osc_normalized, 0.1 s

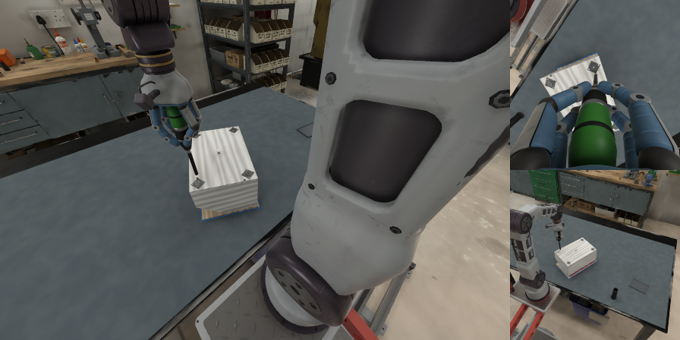R 682 38 316, -2 0 -100, 70 72 -1, 8, tips 19 -12 145, 18 12 146, -18 10 145, -18 -10 145. Base. Camera 292 138 569, 53 -45 -72, -65 -76 0

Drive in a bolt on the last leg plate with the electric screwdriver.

[-0.010, 0.006, -0.010, 0.000, 0.000, 0.000, 1.00, 0.000, 0.000, 0.000, 0.000, 0.000, 0.000, 0.000, 0.000, 0.000, 0.000, 0.000, 0.000, 0.000, 0.000, 0.000]
